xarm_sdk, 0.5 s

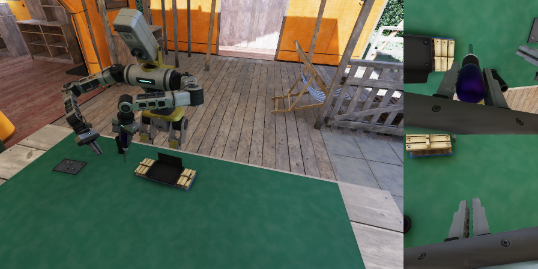R 462 -125 112, 22 67 -71, 97 -4 26, 7. L 463 69 242, 0 -23 -97, -11 -97 23, 35. Base. Camera 1111 638 852, -78 -23 -59, -30 95 2
right.set_servo_cartesian([462.2, -124.5, 112.0, 160.0, -40.6, 101.2])
right.set_gripper_position(57)
left.set_servo_cartesian([463.5, 68.8, 241.6, 166.6, -1.4, -6.3])
left.set_gripper_position(268)
base.move(0.0, 0.0, 0.0)

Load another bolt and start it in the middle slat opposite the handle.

right.set_servo_cartesian([484.6, -218.1, 101.8, 162.8, -12.9, 127.0])
right.set_gripper_position(67)
left.set_servo_cartesian([452.0, 103.5, 201.4, 179.7, -0.4, -6.5])
left.set_gripper_position(0)
base.move(-0.2, 0.0, 0.0)
